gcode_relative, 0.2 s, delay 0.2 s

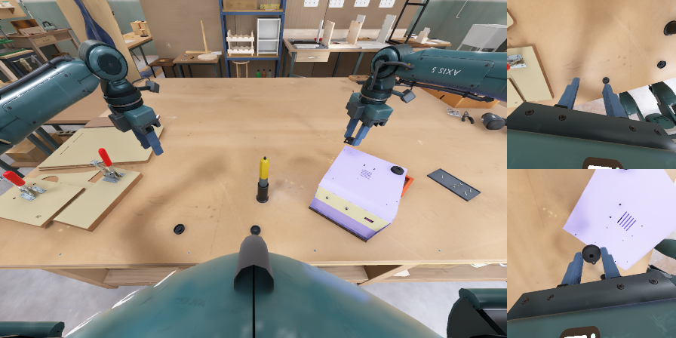R 551 -312 241, 0 0 -100, -98 -18 0, 33. L 482 285 258, 0 -1 -100, -53 -85 1, 44. Base. Head 0 46. Camera 110 0 556, 69 0 -72, 0 -100 0

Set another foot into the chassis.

T1 G91 G1 X8.5 Y-11.2 Z-1.5 A0.0 B0.0 C-11.3 S28.7
